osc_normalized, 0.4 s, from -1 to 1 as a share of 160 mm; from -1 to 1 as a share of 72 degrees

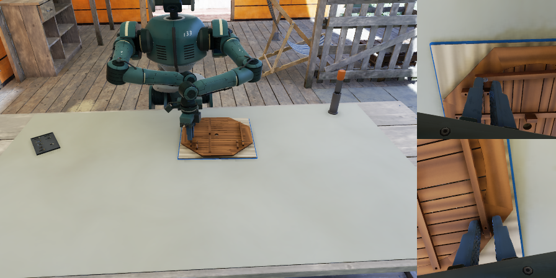R 321 61 29, 14 1 -99, 0 -100 -1, 18. L 477 61 59, -1 0 -100, -95 30 1, 11. Base. Camera 1610 95 793, -83 3 -55, 5 100 -1

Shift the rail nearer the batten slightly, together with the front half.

[0.000, 0.000, 0.000, 0.000, 0.000, 0.000, 0.67, 0.006, 0.008, -0.055, -0.001, 0.000, 0.032, 0.62, 0.000, 0.000, 0.000]
